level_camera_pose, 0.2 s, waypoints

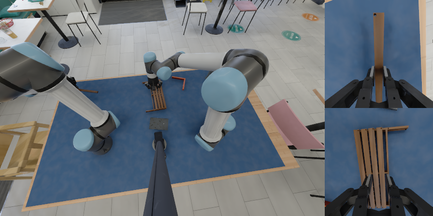R -63 725 514, 4 99 -12, -99 3 -11, 32. L -755 771 560, 4 100 4, 17 -4 98, 18. Camera 843, 0 90 43, 100 0 0
R484681379504599488401503489032 L311693390504600504517496598018

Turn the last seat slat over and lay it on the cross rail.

R486677383492597478401491495032 L322689392512599510514489598008
